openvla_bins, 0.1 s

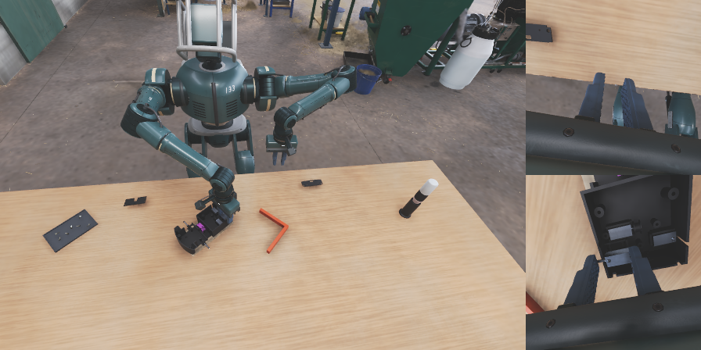R -138 151 919, -7 66 75, -72 -55 42, 37. L 63 -53 994, -6 65 75, -100 1 -9, 21. Base. Camera 863, 6 -65 -75

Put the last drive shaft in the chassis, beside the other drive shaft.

128 129 129 128 128 128 74 128 128 128 128 128 128 49 128 128 128
